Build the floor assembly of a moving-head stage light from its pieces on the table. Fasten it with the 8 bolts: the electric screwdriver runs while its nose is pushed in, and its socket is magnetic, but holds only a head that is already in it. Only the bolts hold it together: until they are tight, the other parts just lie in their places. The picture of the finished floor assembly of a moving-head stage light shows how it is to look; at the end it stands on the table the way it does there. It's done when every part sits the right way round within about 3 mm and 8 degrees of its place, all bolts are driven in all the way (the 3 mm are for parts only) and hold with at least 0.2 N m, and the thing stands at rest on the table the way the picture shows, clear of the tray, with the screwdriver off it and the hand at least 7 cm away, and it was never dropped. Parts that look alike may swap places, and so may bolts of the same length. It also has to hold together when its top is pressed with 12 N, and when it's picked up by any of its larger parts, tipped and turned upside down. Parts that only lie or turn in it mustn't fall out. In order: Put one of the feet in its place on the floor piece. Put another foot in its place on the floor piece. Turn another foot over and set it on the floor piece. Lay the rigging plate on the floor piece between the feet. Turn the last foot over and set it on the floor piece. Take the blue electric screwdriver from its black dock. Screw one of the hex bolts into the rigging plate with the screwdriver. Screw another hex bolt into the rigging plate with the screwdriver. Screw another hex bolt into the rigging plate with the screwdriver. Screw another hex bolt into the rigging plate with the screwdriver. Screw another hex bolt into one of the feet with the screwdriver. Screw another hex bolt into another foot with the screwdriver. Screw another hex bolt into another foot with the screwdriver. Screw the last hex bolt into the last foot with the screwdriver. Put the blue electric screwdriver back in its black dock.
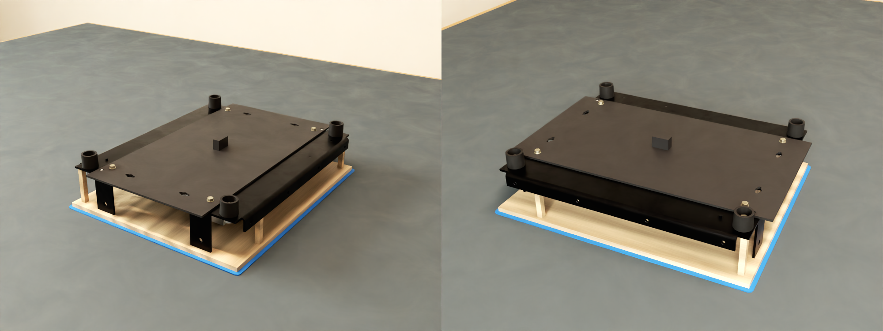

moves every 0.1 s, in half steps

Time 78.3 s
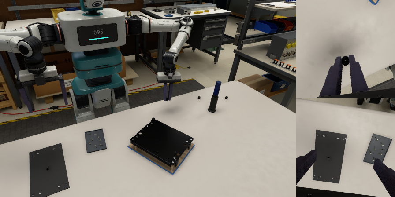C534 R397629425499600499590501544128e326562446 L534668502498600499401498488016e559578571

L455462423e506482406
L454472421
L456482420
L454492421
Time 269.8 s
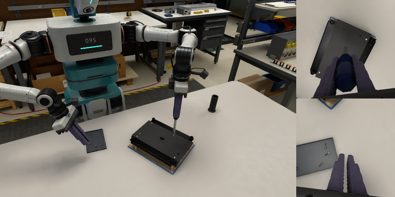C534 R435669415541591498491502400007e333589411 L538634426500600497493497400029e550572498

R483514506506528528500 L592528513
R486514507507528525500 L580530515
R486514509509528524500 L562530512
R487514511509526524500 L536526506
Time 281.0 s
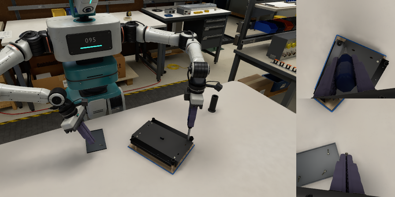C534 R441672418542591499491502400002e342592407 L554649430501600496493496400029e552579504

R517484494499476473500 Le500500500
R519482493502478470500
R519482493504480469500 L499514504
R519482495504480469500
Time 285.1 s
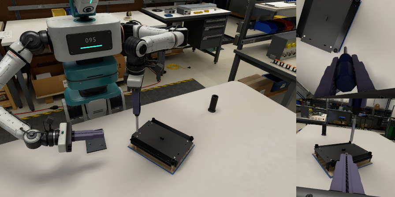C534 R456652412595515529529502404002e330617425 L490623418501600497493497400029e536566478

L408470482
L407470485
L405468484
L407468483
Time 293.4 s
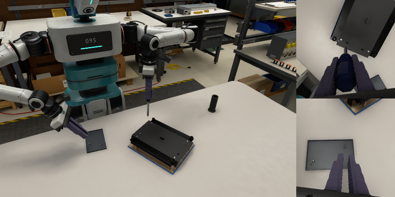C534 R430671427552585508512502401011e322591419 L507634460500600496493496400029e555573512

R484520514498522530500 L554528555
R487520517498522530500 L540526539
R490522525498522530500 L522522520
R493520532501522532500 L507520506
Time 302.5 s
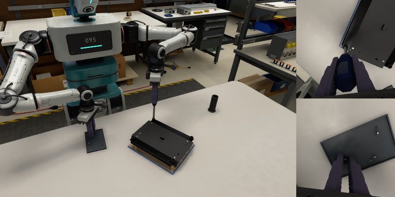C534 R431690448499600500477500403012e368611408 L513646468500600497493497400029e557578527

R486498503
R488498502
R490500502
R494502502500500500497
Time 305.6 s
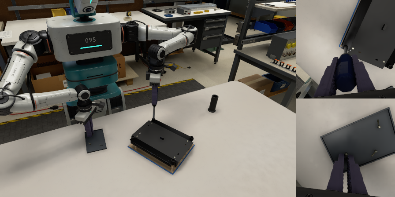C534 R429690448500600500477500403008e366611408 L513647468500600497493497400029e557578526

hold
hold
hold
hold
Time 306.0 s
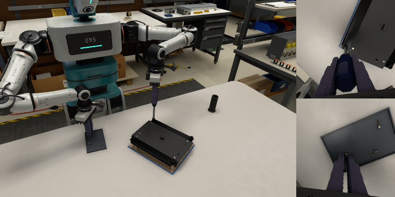C534 R429690448500600500477500403008e366611408 L513647468500600497493497400029e557578527

hold
hold
R500502500500500500492
L501508502
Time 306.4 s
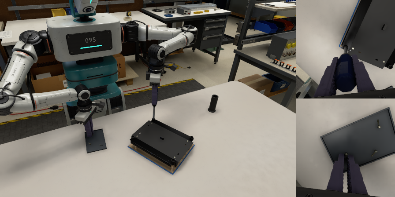C534 R429690448500600500477500403008e366611408 L513647468500600497493497400029e557578527

L501510504
L501510504
L501512504
hold
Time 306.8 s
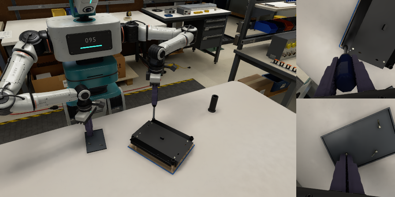C534 R429690448500600500477500403002e366611408 L513647468500600496493496400029e557579527

hold
hold
R499494498
R499476498 L503510503
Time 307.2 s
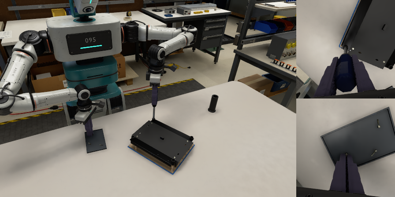C534 R428689448500600500477500403002e366610408 L513648468500600496493496400029e557579527

R502462493499498498500
R505462483498492488500
R507468474499486479500 L503510501
R508474465499482473500
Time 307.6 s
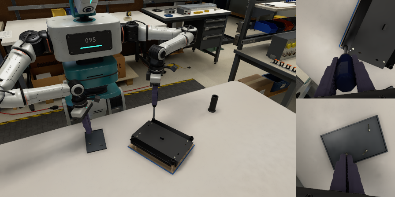C534 R429681444511599500485501401002e359605406 L513648468500600496493496400029e557579528

R509478461497480469500 L503512501
R512478462497480467500
R515478465498480467500e418468521
R516480469501480468500
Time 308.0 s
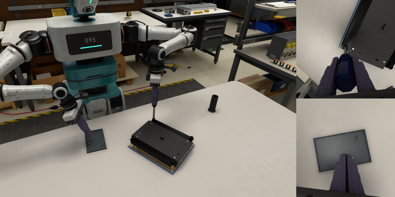C534 R432677436535594502501502400002e341599410 L513648468500600496493496400029e557579527

R519480470503480467500 L501510504
R521478471503480467500
R523476475503480467500
R525476476505480468500 L501510502
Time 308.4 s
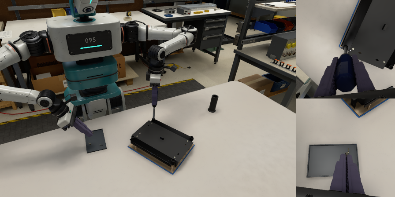C534 R436672430556582511517502401002e328594415 L513648468500600496493496400029e557579527

R529476475505482466500
R533472473506488464500
R535470474508494463500
R539468473508496463500
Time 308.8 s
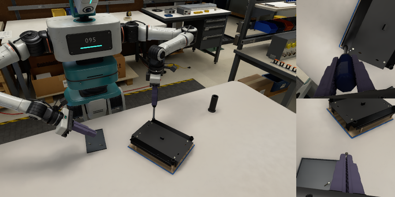C534 R443666425574564521525502403002e325593417 L513648468500600496493496400029e557579527

R541470472510496462500
R538468471510496462500
R534468471510498462500 L503510501
R530468472510500462500
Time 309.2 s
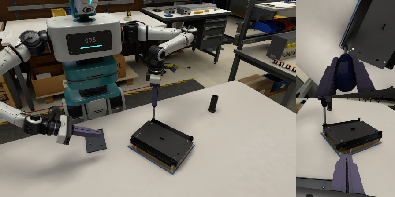C534 R451659418588539527528503404002e326604421 L513648468500600496493496400029e557579527

R526470473508500465500 L501510502
R521474475508500469500
R516480479506500476500
R512488487503500486500
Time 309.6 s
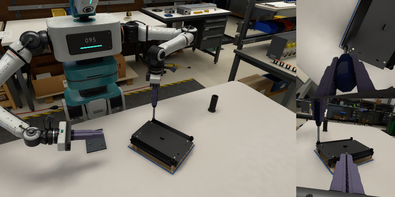C534 R455653413594518529529502404002e329615424 L513648468500600496493496400029e557579527

R508494493501502491500
R503496497
R501498497501500497500
hold
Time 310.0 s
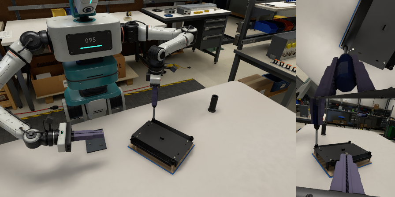C534 R456652412595515528528501404002e330617425 L513648468500600496494496400029e557579527

L501510502
hold
hold
L503512503
hold
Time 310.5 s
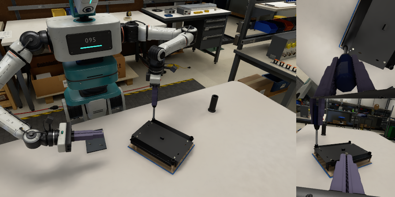C534 R456652412595515528528502404002e330617425 L513648468500600496493496400029e557579527

hold
hold
hold
L501512502
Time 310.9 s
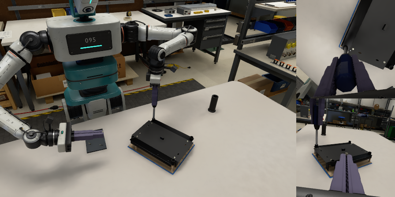C534 R456652412595515528528502404002e330617425 L513648468500600496493496400029e557579527

hold
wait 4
L503506501
L503490501
L497470499
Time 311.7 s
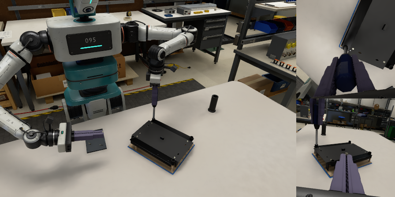C534 R456652412595515528528502404002e330617425 L513647468500600497493497400029e557579527

L486450486
L470440470
L454444457
L445452448e481472413
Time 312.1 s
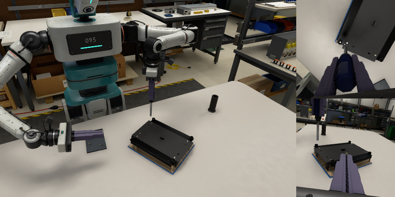C534 R456652412595515528528502404002e330617425 L507636462500600497493497400029e556575517

L445460441
R500500500 L443466436
L440472435
L438478435
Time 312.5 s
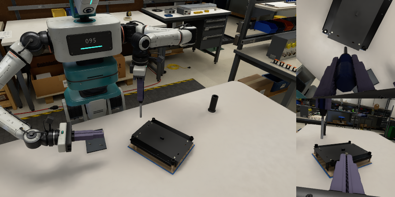C534 R456652412595515528528502404002e330617425 L494628448501600497493498400029e549570496

L438478435
L438476435e448478427
L437474438
L438474440
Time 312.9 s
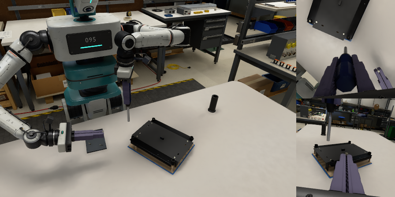C534 R456652412595515528528501404002e330617425 L480623434500600498493498400029e537565480

L439472439
L441468437
L439466437
L443468442
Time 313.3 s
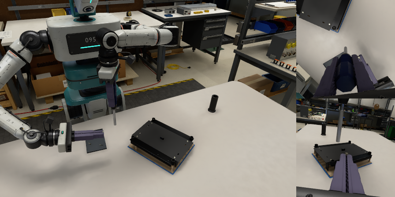C534 R456652412595515528528502404002e330617425 L467617420500600498493498400029e522562467

L452474451
L468486465
L485502482
L495512493
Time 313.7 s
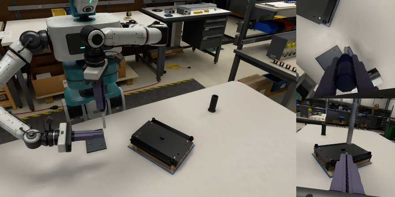C534 R456652412595515528528502404002e330617425 L459614413500600497493497400029e512560462

L499512498
L499506498
hold
hold
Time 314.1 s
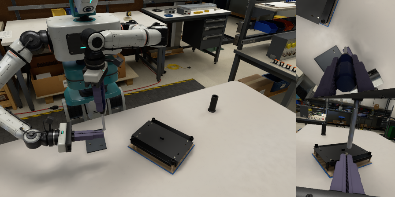C534 R456652412595515528528502404002e330617425 L459616412500600497493497400029e512561462

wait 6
L500500500
L496502499
L494504500
L492506501
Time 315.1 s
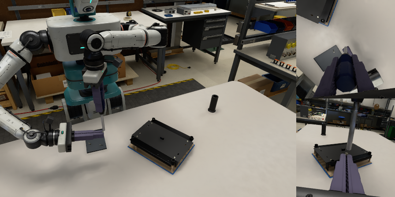C534 R456652412595515528528502404002e330617425 L458617412500600497493497400029e512561462

L492506503
L494504502
hold
L499502503
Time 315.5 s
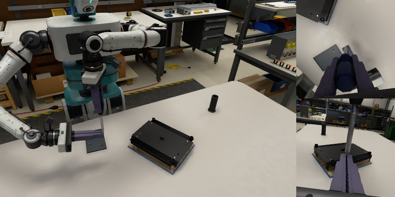C534 R456652412595515528528502404002e330617425 L457618412500600497493497400029e511562461

L501504502
L500504500
L500504500500492500500
L500504500500478500500
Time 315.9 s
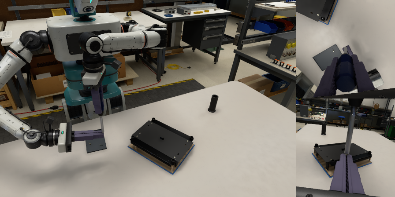C534 R456653412595515528528502404002e330617425 L457619413500600497498497400029e511562461

L500504500500450500500
L500502500500418500500
L499502498500400500500
L499502498500394500500
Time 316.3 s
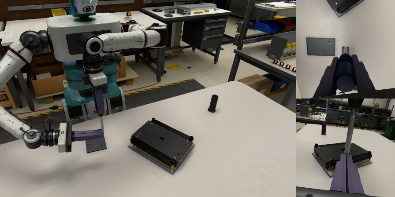C534 R456653412595515528528502404001e330617425 L456620412502600498558497418029e511561461

L502502499500392500500e499484504
L503500501500392500500
L502500499499392498500
L500500500499394498500
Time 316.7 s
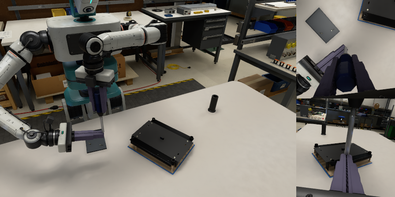C534 R456653412595515528528502404001e330617425 L455620411503600500599497487029e511558462

L502502499500400500500
L503502501500408500500
L503500501499452498500
L500500500499522498500
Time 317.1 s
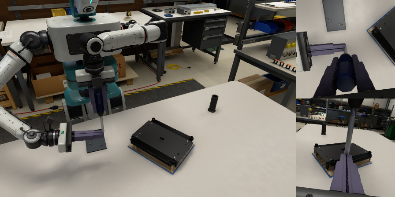C534 R456653412595515528528502404001e330617425 L455619411502600501594498533029e511556463

L500502500499574498500
L500502500500596500500
L500500500500604500500
L500500500500608500500
